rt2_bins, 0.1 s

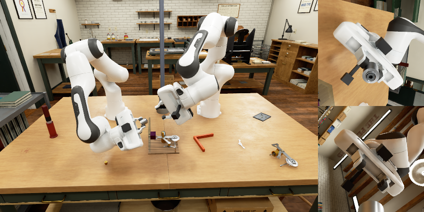R 548 -125 224, 0 87 50, -71 -35 61, 26. L 546 -30 279, 0 -87 -50, 0 -50 87, 48. Camera 1300 -54 674, -90 2 -43, 2 100 -1

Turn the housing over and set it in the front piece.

0 128 133 131 128 128 128 255 128 128 128 128 128 128 102
